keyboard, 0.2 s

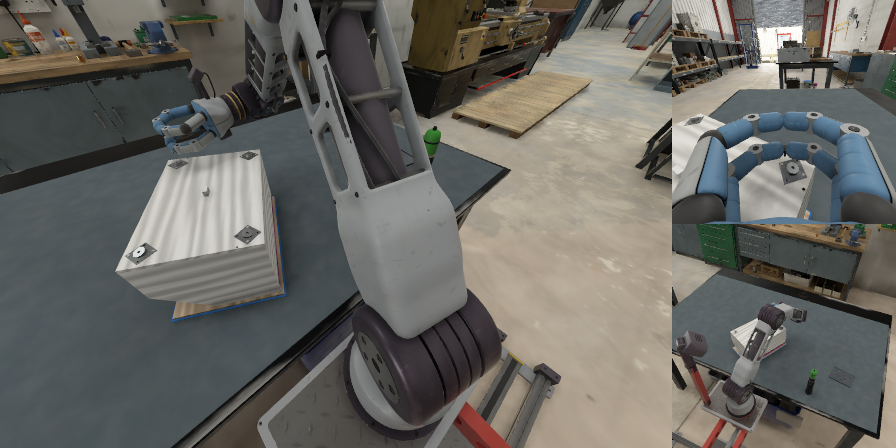R -355 216 450, -71 14 -69, -70 0 72, 0, tips 18 -7 129, 18 6 130, -18 9 131, -18 -8 131. Base. Camera 441, 0 72 70, 100 0 0

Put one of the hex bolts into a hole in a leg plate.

> d1 f3 w1
